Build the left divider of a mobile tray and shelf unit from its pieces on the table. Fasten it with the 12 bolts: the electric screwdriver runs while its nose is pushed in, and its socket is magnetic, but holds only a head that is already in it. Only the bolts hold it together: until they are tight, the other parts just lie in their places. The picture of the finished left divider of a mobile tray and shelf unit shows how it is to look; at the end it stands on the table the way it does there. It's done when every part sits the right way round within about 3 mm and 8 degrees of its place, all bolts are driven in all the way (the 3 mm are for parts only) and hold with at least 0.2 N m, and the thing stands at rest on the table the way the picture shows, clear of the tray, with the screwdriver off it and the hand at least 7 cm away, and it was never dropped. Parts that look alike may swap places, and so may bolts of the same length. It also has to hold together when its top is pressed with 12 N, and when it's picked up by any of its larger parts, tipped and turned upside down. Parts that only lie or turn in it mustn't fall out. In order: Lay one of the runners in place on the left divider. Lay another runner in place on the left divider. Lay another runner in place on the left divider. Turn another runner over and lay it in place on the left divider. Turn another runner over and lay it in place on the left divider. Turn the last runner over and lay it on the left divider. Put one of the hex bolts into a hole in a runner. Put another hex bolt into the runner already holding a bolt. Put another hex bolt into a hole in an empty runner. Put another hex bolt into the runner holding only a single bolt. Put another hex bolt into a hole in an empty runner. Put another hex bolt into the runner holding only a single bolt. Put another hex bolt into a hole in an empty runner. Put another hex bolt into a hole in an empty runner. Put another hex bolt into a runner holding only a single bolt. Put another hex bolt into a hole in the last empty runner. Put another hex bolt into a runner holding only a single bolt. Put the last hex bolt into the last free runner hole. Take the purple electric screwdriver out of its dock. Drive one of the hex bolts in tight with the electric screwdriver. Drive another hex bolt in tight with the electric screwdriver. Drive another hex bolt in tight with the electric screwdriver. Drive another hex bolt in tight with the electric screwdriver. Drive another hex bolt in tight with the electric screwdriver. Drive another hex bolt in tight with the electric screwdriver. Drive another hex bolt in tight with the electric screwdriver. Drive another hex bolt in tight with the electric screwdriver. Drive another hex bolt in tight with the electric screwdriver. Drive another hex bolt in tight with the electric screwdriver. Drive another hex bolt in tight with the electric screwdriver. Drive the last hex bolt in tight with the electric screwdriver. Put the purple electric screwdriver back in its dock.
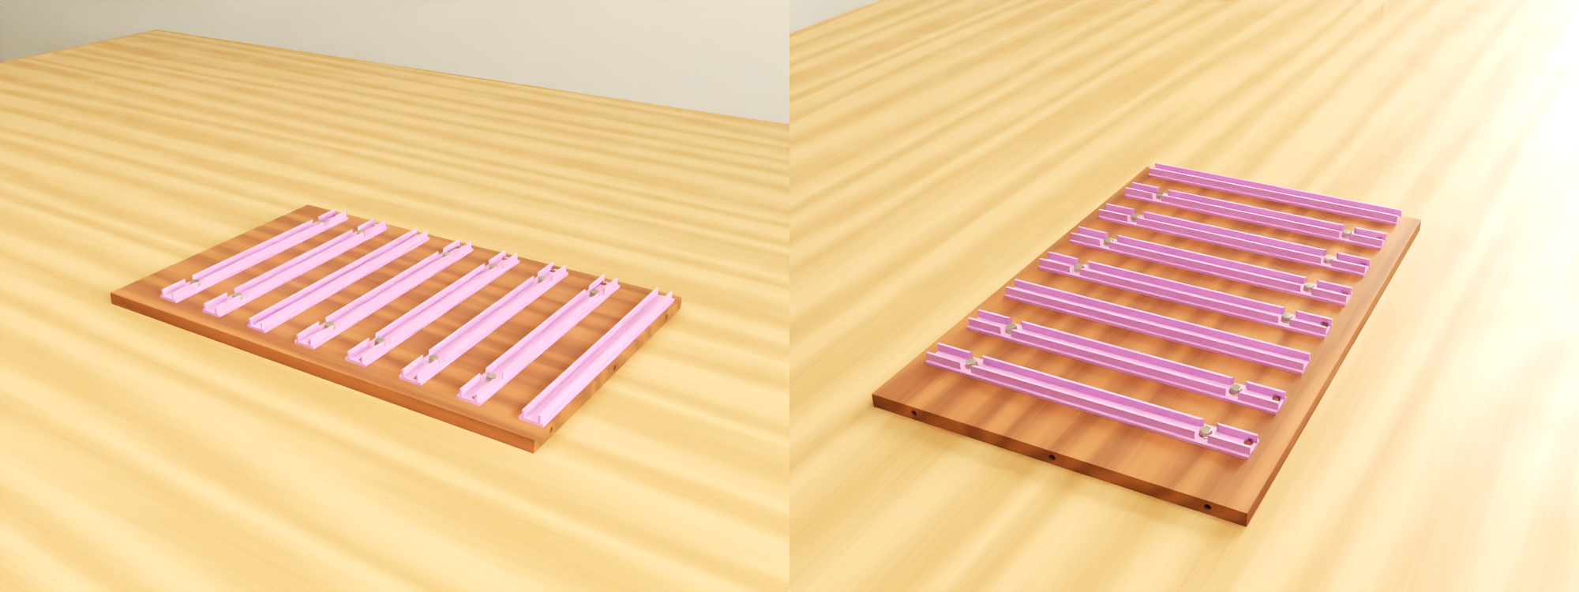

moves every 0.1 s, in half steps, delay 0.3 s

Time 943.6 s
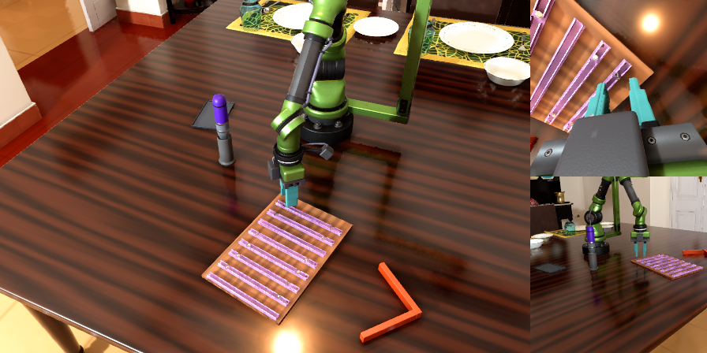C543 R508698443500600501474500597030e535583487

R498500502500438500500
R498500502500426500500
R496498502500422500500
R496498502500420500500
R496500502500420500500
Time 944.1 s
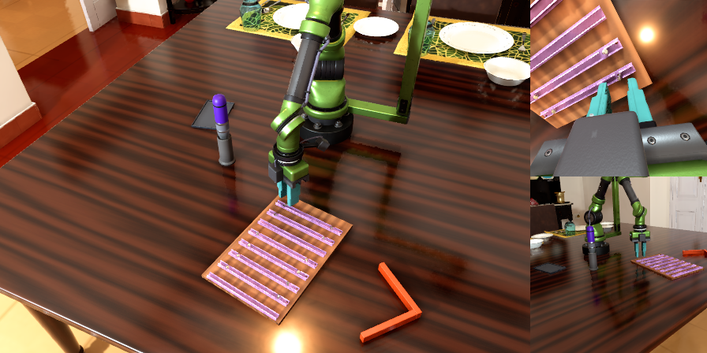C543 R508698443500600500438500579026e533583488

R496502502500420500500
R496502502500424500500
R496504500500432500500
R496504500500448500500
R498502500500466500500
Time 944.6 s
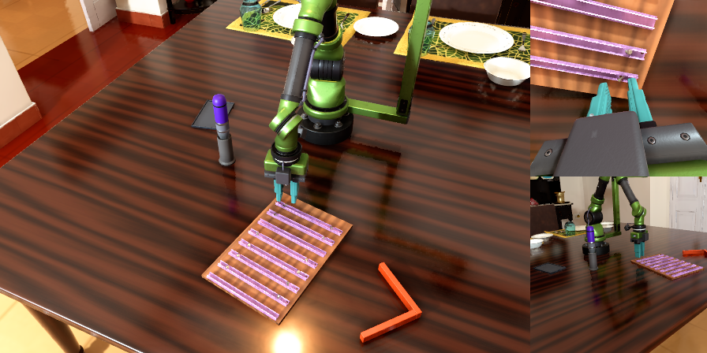C543 R507698443500600500403500524026e529582490

R498500500500482500500
hold
R500500500500498500500
hold
hold
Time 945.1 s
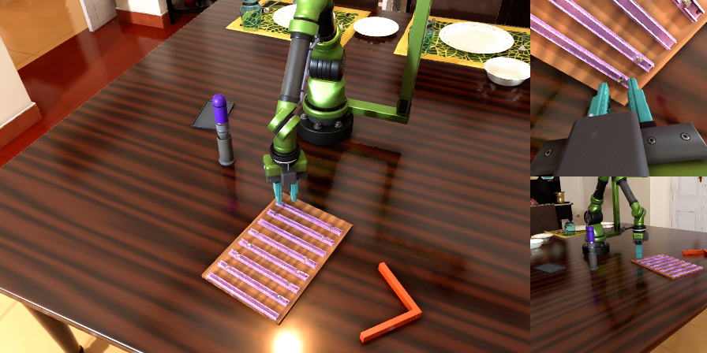C543 R506699443500600500402500482026e526583491

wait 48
R500500500500500500485
R498504500500494500500
R498510502500486500500
R498510502500486500500
R500508502
R500506500
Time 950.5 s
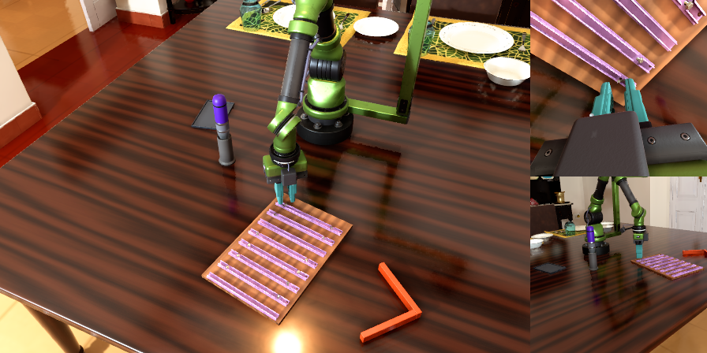C543 R506699443500600500402500478013e526583491

R500506500
R500508500
R500508500
hold
hold
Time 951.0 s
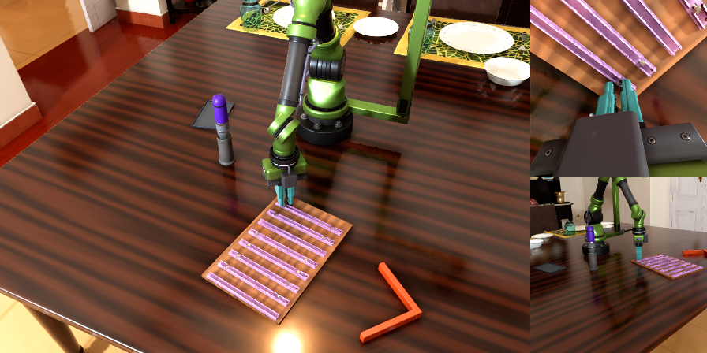C543 R506701443500600500403500474011e525584489

hold
hold
hold
hold
hold
hold
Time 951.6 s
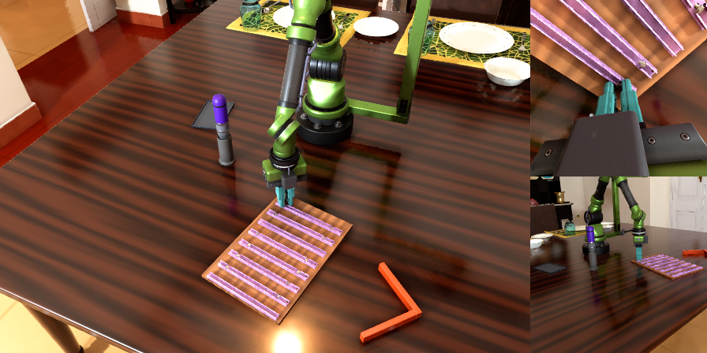C543 R506702444500600500403500474011e524584489

hold
hold
hold
hold
R500502498
R500504498
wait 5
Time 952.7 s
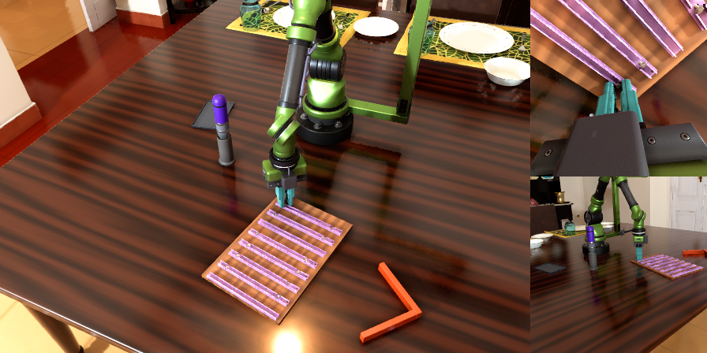C543 R506702443500600500403500474011e524584489

hold
hold
hold
hold
hold
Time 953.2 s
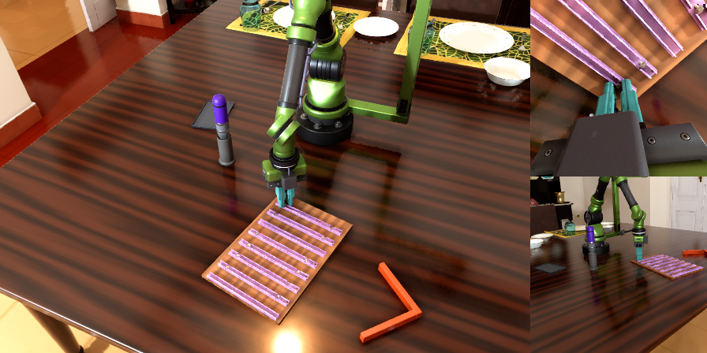C543 R506702443500600500403500474011e524584488

hold
R502504500500500500497
R502504500500500500507
hold
R502504500500500500497
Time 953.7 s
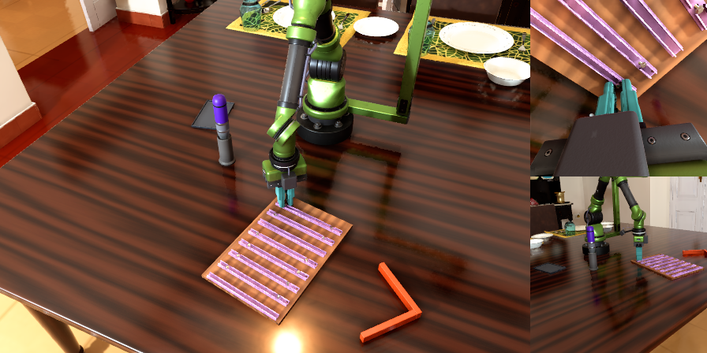C543 R506702443500600500403500474011e524584488

hold
hold
hold
R500504500
hold
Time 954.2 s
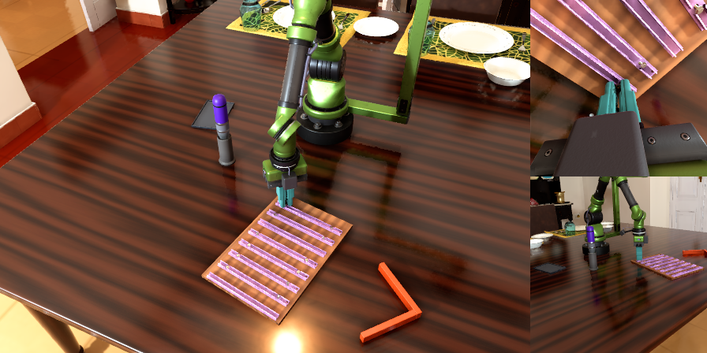C543 R506702443500600500403500474006e525584489

hold
hold
hold
hold
hold
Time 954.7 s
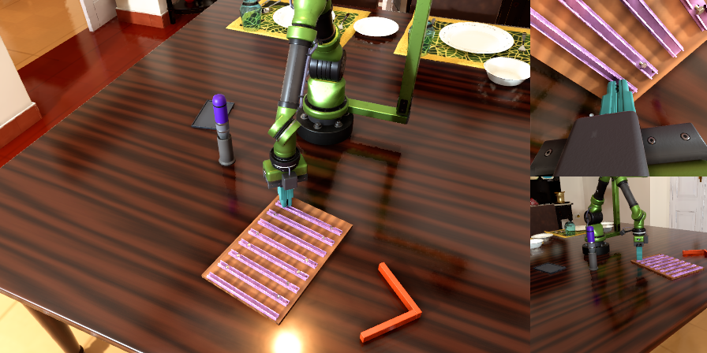C543 R506702443500600500403500474003e525584489

hold
hold
hold
hold
hold
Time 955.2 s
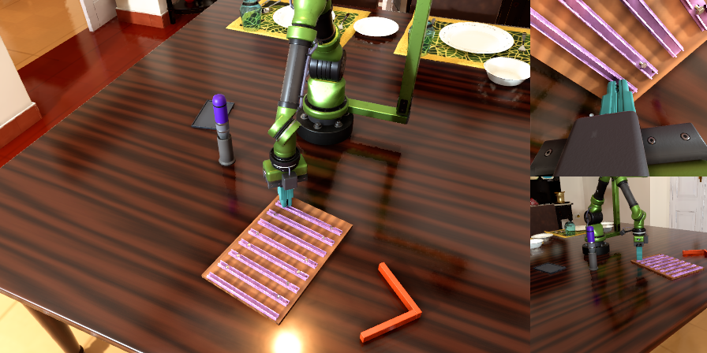C543 R506702443500600500403500474003e525584489

hold
R500504500500500500497
R500500502
R498496502
R496490500500500500506
R492486500500502500500
